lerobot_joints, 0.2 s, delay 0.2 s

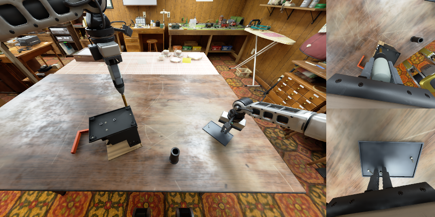R joints 62 52 -90 74 -101 65 -121, 469 -358 15, 0 0 -100, 57 82 0, 10. L joints 106 36 -91 88 -77 99 -3, 478 171 355, -1 0 -100, -82 -57 0, 37. Torso joints 450. Base. Head 0 46. Camera 121 0 564, 70 0 -72, 0 -100 0
{"right_j1.pos": 62.3, "right_j2.pos": 52.3, "right_j3.pos": -89.9, "right_j4.pos": 74.1, "right_j5.pos": -101.3, "right_j6.pos": 64.8, "right_j7.pos": -120.7, "right_grip.pos": 9, "left_j1.pos": 106.4, "left_j2.pos": 36.2, "left_j3.pos": -91.1, "left_j4.pos": 87.8, "left_j5.pos": -77.0, "left_j6.pos": 99.3, "left_j7.pos": -2.7, "left_grip.pos": 34, "t1.pos": 449.6, "forward.pos": 0.0, "left.pos": 0.0, "turn_left.pos": 0.0, "pan.pos": 0.0, "tilt.pos": 45.9}

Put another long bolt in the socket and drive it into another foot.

{"right_j1.pos": 62.2, "right_j2.pos": 52.2, "right_j3.pos": -89.9, "right_j4.pos": 74.0, "right_j5.pos": -101.3, "right_j6.pos": 64.6, "right_j7.pos": -120.7, "right_grip.pos": 10, "left_j1.pos": 106.4, "left_j2.pos": 36.0, "left_j3.pos": -91.0, "left_j4.pos": 87.4, "left_j5.pos": -77.0, "left_j6.pos": 99.4, "left_j7.pos": -2.7, "left_grip.pos": 24, "t1.pos": 449.6, "forward.pos": -0.1, "left.pos": 0.0, "turn_left.pos": 0.0, "pan.pos": 0.0, "tilt.pos": 45.9}
